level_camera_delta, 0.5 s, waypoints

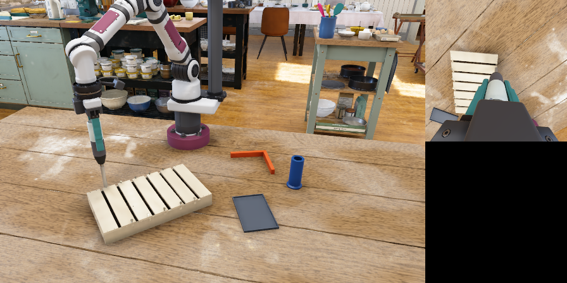R -316 426 790, 0 100 0, -51 0 86, 35. Camera 1376, 0 47 88, 100 0 0

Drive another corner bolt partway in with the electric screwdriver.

R500497500500500500466
